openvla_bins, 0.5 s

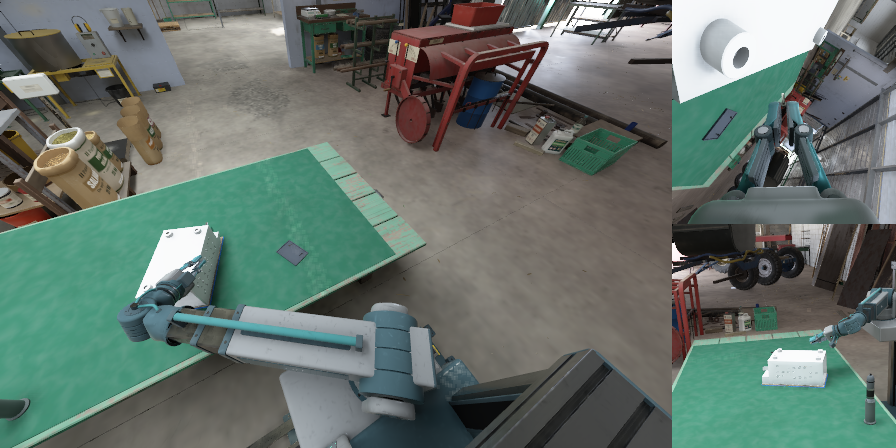R -444 122 722, 1 -43 90, -48 -79 -37, 6. Base. Head -28 50. Camera 806, 0 -65 -76

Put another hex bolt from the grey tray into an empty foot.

101 135 111 164 126 63 1 128 128 128 128 128
